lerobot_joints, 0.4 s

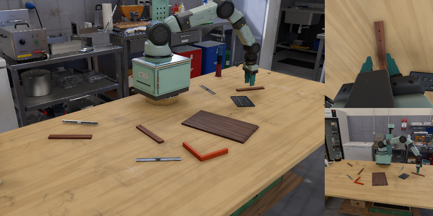R joints -62 65 10 77 -11 33 7, 223 526 46, 0 10 -99, 93 -37 -4, 42. Camera 1220 -1065 647, -69 60 -40, 66 75 0
{"j1.pos": -61.7, "j2.pos": 65.4, "j3.pos": 9.5, "j4.pos": 76.9, "j5.pos": -11.3, "j6.pos": 33.1, "j7.pos": 6.6, "grip.pos": 45}

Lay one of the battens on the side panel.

{"j1.pos": -63.7, "j2.pos": 70.3, "j3.pos": 7.3, "j4.pos": 67.5, "j5.pos": -10.2, "j6.pos": 42.6, "j7.pos": 10.1, "grip.pos": 45}
